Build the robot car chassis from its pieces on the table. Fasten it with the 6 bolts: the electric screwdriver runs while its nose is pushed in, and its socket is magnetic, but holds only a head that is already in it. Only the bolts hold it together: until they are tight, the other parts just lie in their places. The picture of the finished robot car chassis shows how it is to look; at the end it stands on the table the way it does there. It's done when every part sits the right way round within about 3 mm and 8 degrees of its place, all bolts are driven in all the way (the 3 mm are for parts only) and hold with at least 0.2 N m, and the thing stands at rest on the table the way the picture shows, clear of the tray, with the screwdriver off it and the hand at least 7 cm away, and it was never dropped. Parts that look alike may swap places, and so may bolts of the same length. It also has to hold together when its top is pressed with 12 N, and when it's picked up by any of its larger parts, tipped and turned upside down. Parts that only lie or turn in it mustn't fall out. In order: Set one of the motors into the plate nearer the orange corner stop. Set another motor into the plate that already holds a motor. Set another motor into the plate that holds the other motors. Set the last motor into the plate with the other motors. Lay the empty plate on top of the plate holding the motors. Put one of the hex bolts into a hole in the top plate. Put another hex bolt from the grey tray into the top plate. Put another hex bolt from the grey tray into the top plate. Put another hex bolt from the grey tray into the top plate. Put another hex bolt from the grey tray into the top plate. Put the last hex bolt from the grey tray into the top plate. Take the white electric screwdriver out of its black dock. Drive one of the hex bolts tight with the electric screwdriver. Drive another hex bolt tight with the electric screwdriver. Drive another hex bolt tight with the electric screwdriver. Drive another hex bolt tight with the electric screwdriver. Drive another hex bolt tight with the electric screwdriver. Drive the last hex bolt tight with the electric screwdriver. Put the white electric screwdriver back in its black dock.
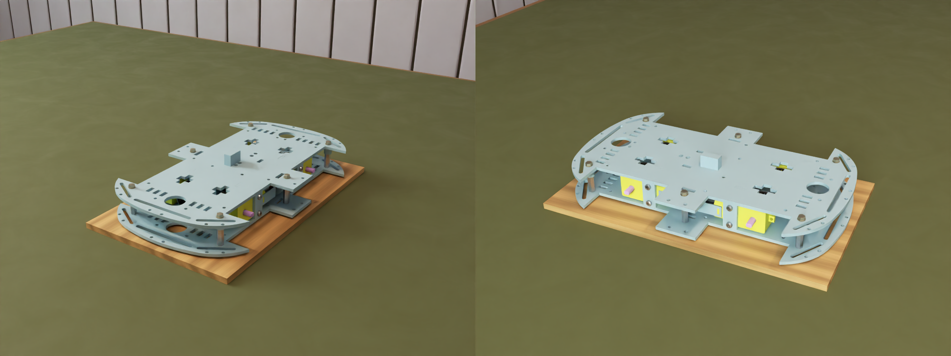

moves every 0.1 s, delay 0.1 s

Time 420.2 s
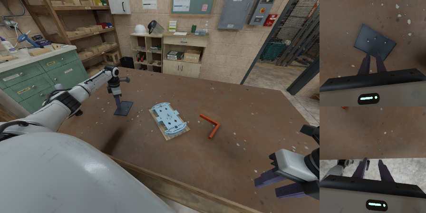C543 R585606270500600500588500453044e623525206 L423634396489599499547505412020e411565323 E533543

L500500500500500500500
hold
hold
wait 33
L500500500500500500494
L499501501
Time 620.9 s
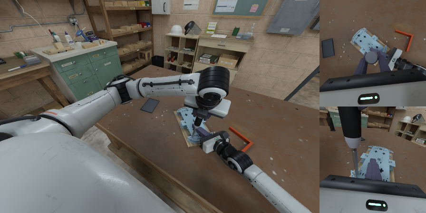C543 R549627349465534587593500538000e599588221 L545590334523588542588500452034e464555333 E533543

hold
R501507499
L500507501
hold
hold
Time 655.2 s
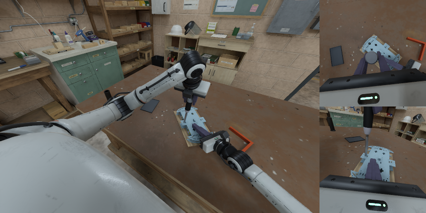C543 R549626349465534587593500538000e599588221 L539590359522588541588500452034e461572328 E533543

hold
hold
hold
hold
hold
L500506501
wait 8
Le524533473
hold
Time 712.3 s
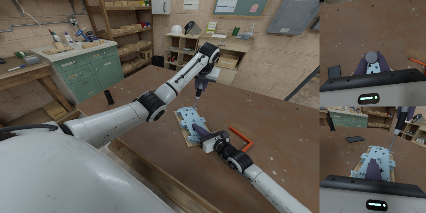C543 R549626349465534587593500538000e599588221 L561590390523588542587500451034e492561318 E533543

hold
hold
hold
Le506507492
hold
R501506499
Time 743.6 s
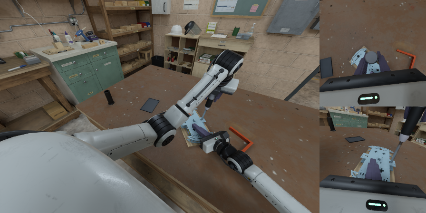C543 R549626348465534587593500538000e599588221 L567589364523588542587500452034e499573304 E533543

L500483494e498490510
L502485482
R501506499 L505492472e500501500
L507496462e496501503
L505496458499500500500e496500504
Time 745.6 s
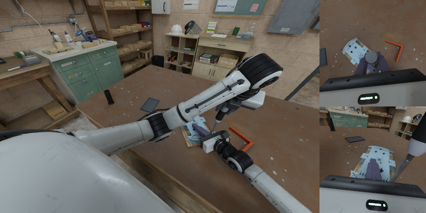C543 R549626348465534587593500538000e599588221 L571586339523588541587500451034e497573306 E533543

hold
hold
hold
hold
hold
hold
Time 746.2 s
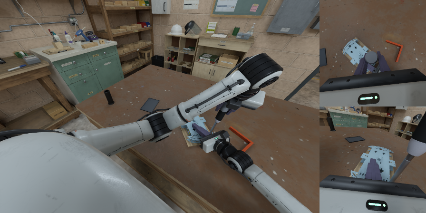C543 R549626348465534587593500538000e599588221 L571586339523588541587500451034e497573306 E533543

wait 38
L501501501
L501503502
L501503502
L500501502
L500500501
L501500500
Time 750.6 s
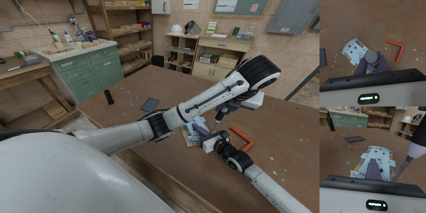C543 R549626348465534587593500538000e599588221 L571587339523588541587500451034e497573306 E533543

hold
L501500501
L500500502
L498500501
L497500500
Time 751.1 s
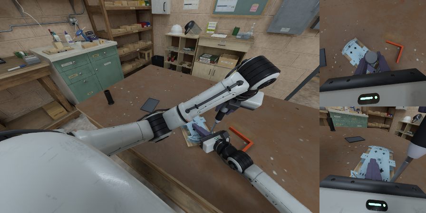C543 R549626348465534587593500538000e599588221 L571588340523588541587500451034e496574306 E533543

L498500499
L499500498
L500500497
L502501498
R501505499 L503501499
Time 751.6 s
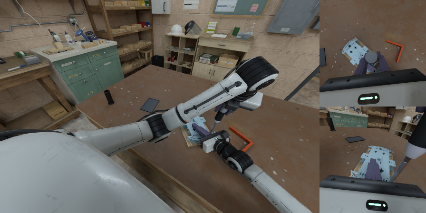C543 R549626349465534587593500538000e599588221 L571588339523588541587500451034e496574306 E533543

L503500501
L502499502
L501499503
L499500503
L497500502
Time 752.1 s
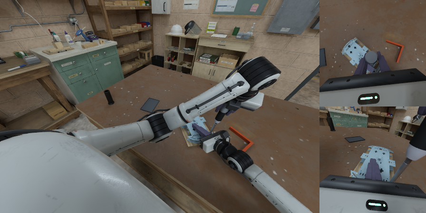C543 R549626348465535587593500538000e599588221 L572588340522589540587501451034e497573306 E533543

L496500501
L498500500
L500501499
L502501499
hold
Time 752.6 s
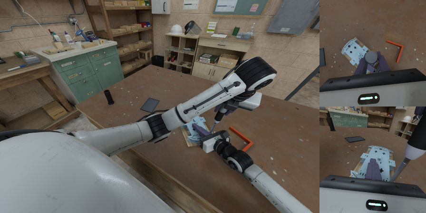C543 R549626349465535587593500538000e599588221 L571588339523588541587500451034e496574306 E533543

hold
hold
Le508509481
hold
hold
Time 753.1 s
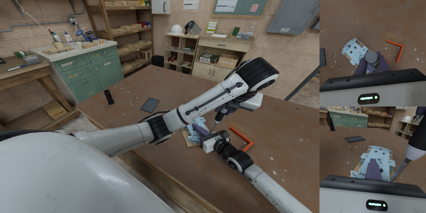C543 R549626349465535587593500538000e599588221 L571589339523588541587500451034e499577301 E533543

R500506499
hold
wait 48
L500502501
L500503501
L500504500
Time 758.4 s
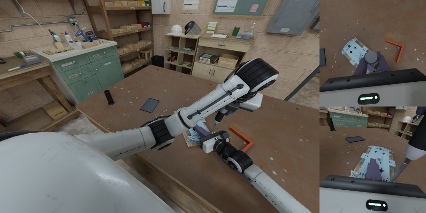C543 R549627349465534587593500538000e599589221 L571589339523588541587500451034e499577301 E533543

L500504500
L500504501
L500505501
hold
L500505501
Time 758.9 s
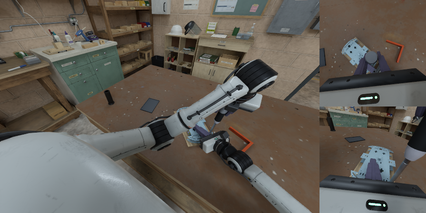C543 R549627349465534587593500538000e599588221 L571589339523588541587500451034e498577301 E533543

L500505501
L500506501
hold
hold
hold
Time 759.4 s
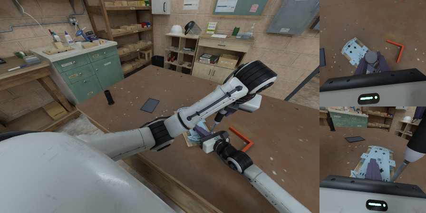C543 R549627349465534587593500538000e599589221 L571590339523588541587500451034e498577301 E533543

L500506501
hold
hold
hold
hold
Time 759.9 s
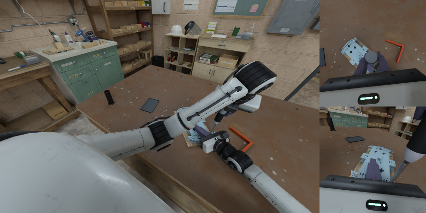C543 R549627349465534587593500538000e599589221 L571590339523588541587500451034e498578301 E533543

L500506501
hold
hold
hold
hold
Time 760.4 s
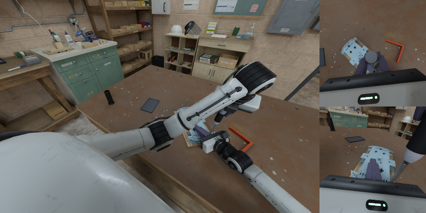C543 R549627349465534587593500538000e599589221 L571590339523588541587500451034e498578301 E533543

hold
hold
hold
hold
hold
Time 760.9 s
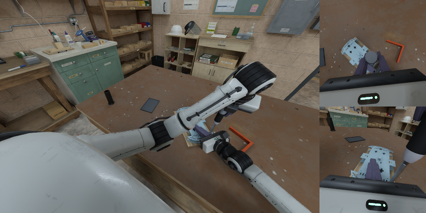C543 R549627349465534587593500538000e599589221 L571590339523588541587500451034e498578301 E533543

L500505501
hold
hold
hold
L500505501
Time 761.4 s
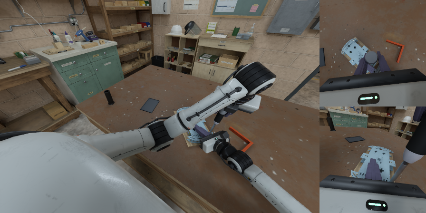C543 R549627349465534587593500538000e599589221 L571590339523588541587500451034e498578301 E533543

hold
hold
hold
hold
hold
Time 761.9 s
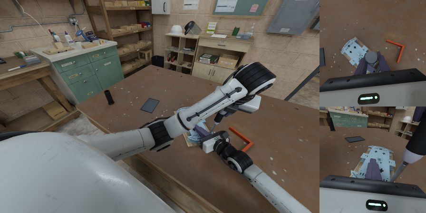C543 R549627349465534587593500538000e599589221 L571590339523588541587500451034e498578301 E533543

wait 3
L501505501
hold
L500505501
L500505501
hold
hold
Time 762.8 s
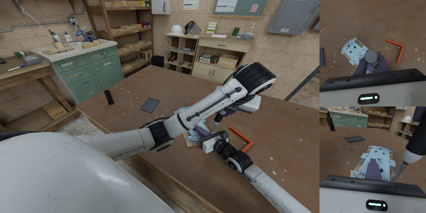C543 R549627349465534587593500538000e599589221 L571591339523588541587500451034e498578301 E533543

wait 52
L500504501
L500499501
L500493501e499492509
L500490501
L500486501e501488509
L501488499
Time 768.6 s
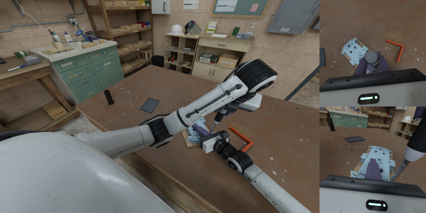C543 R549626348465534587593500538000e599588221 L571589339523589541587500452034e498576303 E533543

hold
hold
hold
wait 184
R501505499498500500540 L500498501
R501500498498500500540 L500489500e500491508
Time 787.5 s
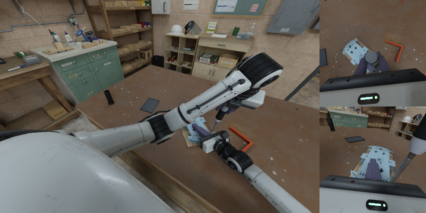C543 R549627348465534587593500538000e599588221 L571586339523588541587500451034e498573305 E533543

R501494496499500499540 L500478500e496477521
R503487492500500499540 L498465501e491457535
R507484486500500500540 L493456503e486446537
R509482479499500500533 L479461509499499500500e475452536
R510479473 L464474514499498500500e463466535
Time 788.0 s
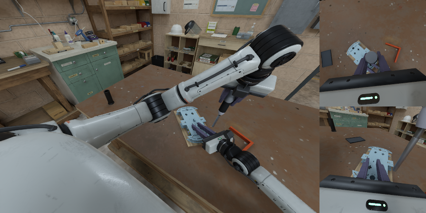C543 R551622344465536587593500537038e602587217 L570572340522588541587501452034e495557317 E533543

R510481470497500499500 L454487519499497500500e454479532
R512484469494500498500 L452493521500497500500e450484528
R514488468490500496500 L452497522500497500500e447483524
R516492466486499495500 L452498522499497501500e446481519
R517495464483499493500e520466490 L452497521499497501500e445479513
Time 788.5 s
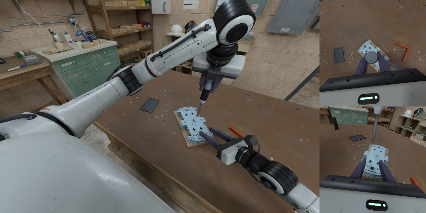C543 R557612328467545583593500537050e611580204 L547564350521588543590500456034e470544334 E533543

R518498463481500492500 L452496521500497500500e444478508
R518498462480500492500e513470496 L451497522500497500500e444479503
R518498462479499492500 L451500522499497501500e448488499
R519499461479499492500e510479501 L452500523499497501500
R519496460480500492500 L453498523500497500500e458502493
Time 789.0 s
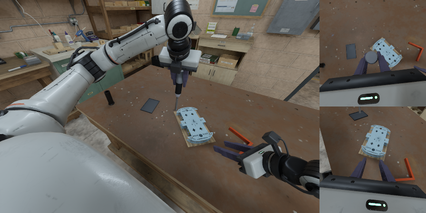C543 R568612305477577559593500537050e620563199 L517565363519588543592500461034e434537337 E533543

R518498459479500492500e506484506 L452499522500497500500
R519495462479500492500 L453496521501497500500e460499488
R518497461479500492500e503488511 L453499521500497501500
R518495462479499492500 L453497521500497501500e464498485
R516497463480499492500e502492511 L452499521500497501500
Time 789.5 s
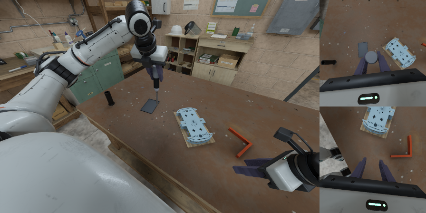C543 R579610283490596525593500537050e623552202 L491564375516589544594500466034e412537330 E533543

R515494468483500493500 L453497521501497500500e468498483
R511497475486500495500 L453498521500497500500
R508496484491500496500 L453495522500496500500
R504499491495500498500 L453497522500496500500
L453496523501497501500
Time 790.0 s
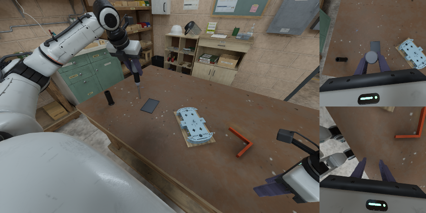C543 R585608270500600501593499538050e623550205 L464563388514588545596499472034e398537321 E533543

R500500499 L452496523501497501500
L451497522500497500500
L451497521500497500500
L451498520501497500500
L452498521501497500500
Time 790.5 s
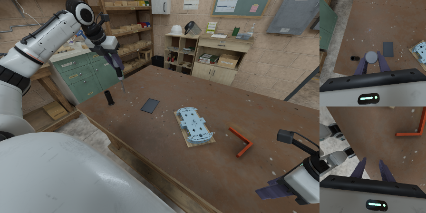C543 R585608269500600500593500538050e623549205 L437562400511588545597500477034e390536314 E533543

L452499523500497501500
L452500522500497501500
L454500520501497501500
L460504518501497501500
L468509515501497500500
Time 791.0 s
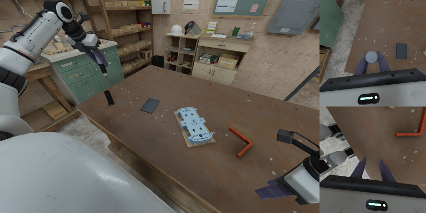C543 R585608269500600500593500538050e623549205 L410563412509588546598500482034e391536315 E533543

L480514510
L490515504
L497510500
hold
hold
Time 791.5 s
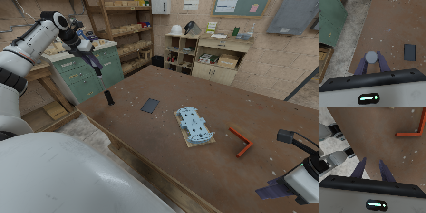C543 R585608269500600500593500538050e623549205 L403569416508588547599500484034e390537314 E533543

hold
hold
hold
hold
hold
hold
hold
L500499500
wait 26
L500500499
L501507500
L501514500
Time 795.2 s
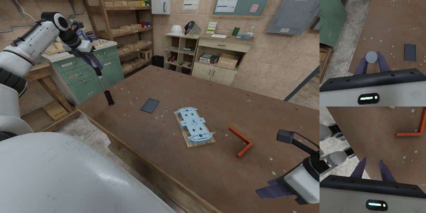C543 R585608269500600500593500538050e623549205 L403571416508588547599500484034e390537314 E533543

L501518500
L501521500
L502526499
L501529499
L500526500
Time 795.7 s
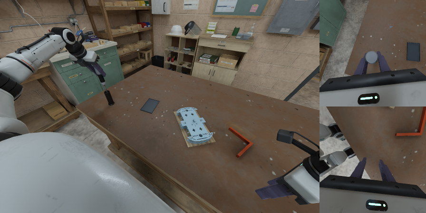C543 R585608269500600500593500538050e623549205 L403584416508588547599500484034e387538311 E533543

L500523499
L499519499
L499514499
L500507499
hold
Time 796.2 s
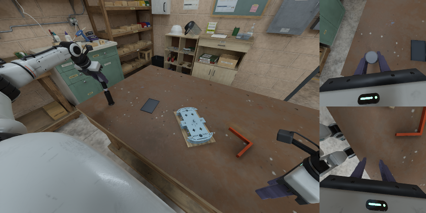C543 R585608269500600500593500538050e623549205 L403594416508588547599500484034e387539310 E533543

hold
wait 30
L499500500
L499502500
L500504500
L500504500
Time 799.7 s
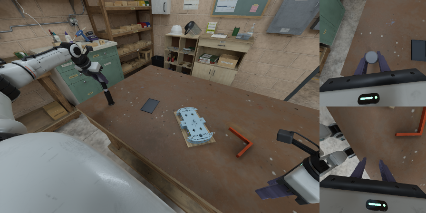C543 R585608269500600500593500538050e623549205 L403595416508588547599500484034e387539310 E533543

L500503499
L500502499
L500501500
L500501500
hold
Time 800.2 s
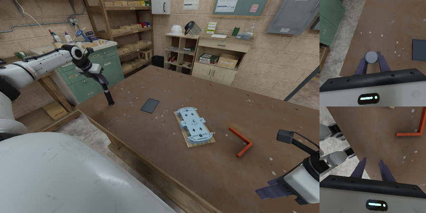C543 R585608269500600500593500538050e623549205 L403597416508588547599500484034e387539310 E533543

L500500499
hold
hold
hold
hold
hold
hold
L500499500
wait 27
L500498500
L500496499
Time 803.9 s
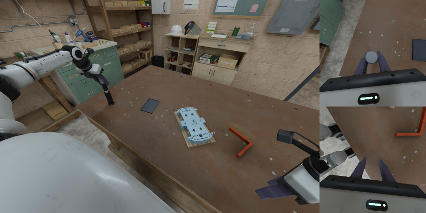C543 R585608269500600500593500538050e623549205 L403598416508588547599500484034e387539310 E533543

L500495499
hold
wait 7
L500498500
L500499500
L500500500
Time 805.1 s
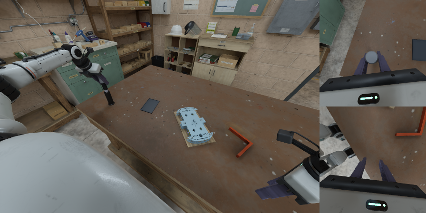C543 R585608269500600500593500538050e623549205 L403597416508588547599500484034e387539310 E533543

L500502499
L499502499
L499501500
L500501500
hold
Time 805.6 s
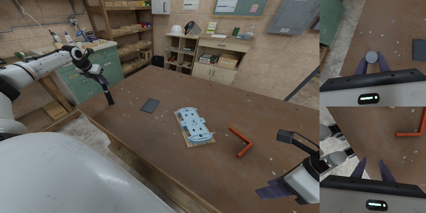C543 R585608269500600500593500538050e623549205 L403598416508588547599500484034e386539310 E533543

hold
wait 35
L500500500500500500522
hold
hold
hold
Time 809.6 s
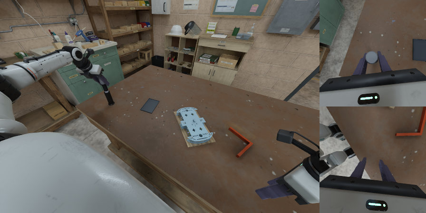C543 R585608269500600500593500538050e623549205 L403598416508588547599500484056e387539310 E533543

hold
L500493500
L500483500
L501473500
L501466500
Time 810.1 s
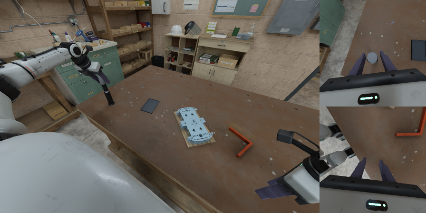C543 R585608269500600500593500538050e623549205 L403591416508588547599500484056e387539310 E533543

L500462500
L501461500500500500514
L505463498
L509466495
L519476487
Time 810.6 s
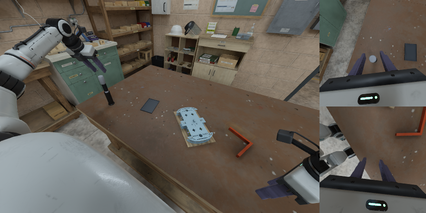C543 R585608269500600500593500538050e623549205 L405570415508588547599500484056e390538313 E533543

L532489478
L536496473
L536498474499500500500
L529499479
L521500485
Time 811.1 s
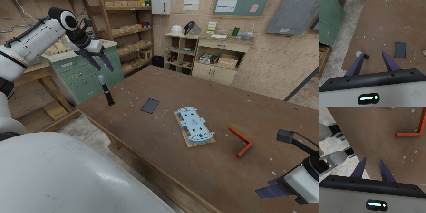C543 R585608269500600500593500538050e623549205 L423566402507588547599501484070e386536309 E533543

L512500492
hold
L501501500
hold
hold
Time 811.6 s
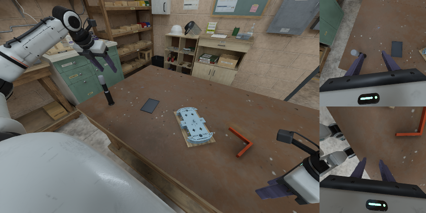C543 R585608269500600500593500538050e623549205 L426566400507588547599500484070e386536309 E533543

hold
hold
hold
hold
hold
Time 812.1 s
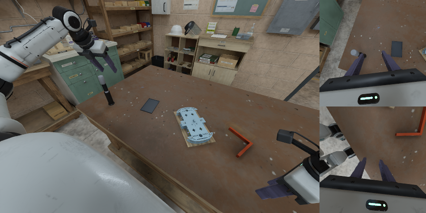C543 R585608269500600500593500538050e623549205 L426566400508588546599500484070e386536309 E533543

done
